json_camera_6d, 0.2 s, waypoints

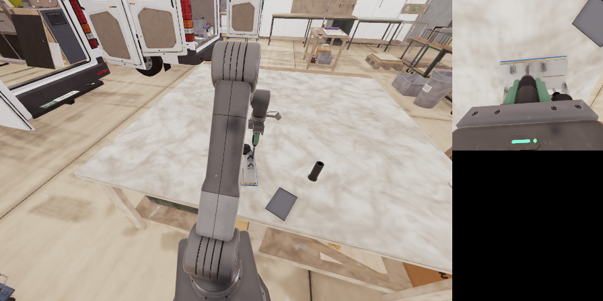R 150 -55 879, 0 73 68, -4 68 -73, 32. Base. Camera 736, 0 -73 -68
{"arm": {"position": [0.150, -0.055, 0.879], "rotation": [0.999, 0.028, -0.031, -0.042, 0.681, -0.731], "gripper": 0.032}, "base": [0.000, 0.000, 0.000]}

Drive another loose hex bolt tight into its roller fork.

{"arm": {"position": [0.152, -0.049, 0.884], "rotation": [0.999, 0.028, -0.031, -0.042, 0.680, -0.732], "gripper": 0.000}, "base": [0.000, 0.000, 0.000]}
